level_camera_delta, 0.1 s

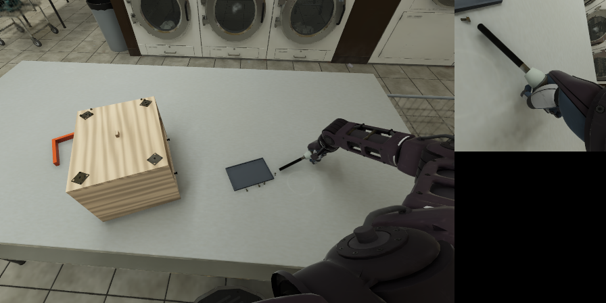R 325 628 448, 36 91 -23, -30 35 89, 0, tips 30 53 86, 17 30 59, 5 29 59, -8 25 55, -18 25 53. Base. Head -26 51. Camera 649, 0 78 62, 100 0 0

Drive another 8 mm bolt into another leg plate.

R499500500500500500500t499502499i500509487m500510492r499510491l500509486 B500500500 E501500
